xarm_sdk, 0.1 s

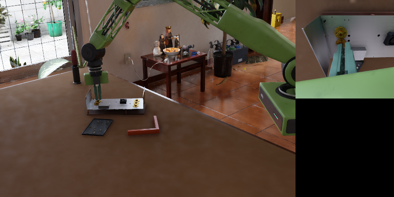R 932 -194 47, -3 13 -99, -97 -24 0, 5. Base. Camera 608 1386 725, 5 -92 -39, -100 -4 -4
arm.set_servo_cartesian([932.2, -193.7, 46.7, -179.9, 7.5, -76.2])
arm.set_gripper_position(40)
base.move(0.0, 0.0, 0.0)

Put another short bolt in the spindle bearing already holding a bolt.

arm.set_servo_cartesian([932.2, -193.7, 42.7, -179.9, 7.5, -76.2])
arm.set_gripper_position(3)
